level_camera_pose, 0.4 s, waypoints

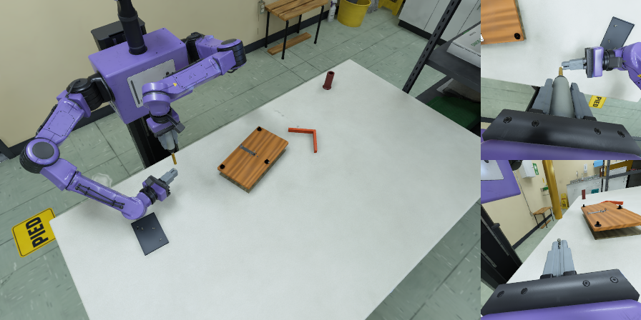R -262 988 690, 53 14 83, 84 0 -54, 3. L -247 808 698, 1 100 0, -79 0 -61, 32. Base. Camera 1088, 0 79 61, 100 0 0
R434747423553514583584500446003 L438702425501600500421500439032 B500500500

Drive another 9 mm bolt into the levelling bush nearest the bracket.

R437746423578503563563501422005 L438702425501600500421500439000
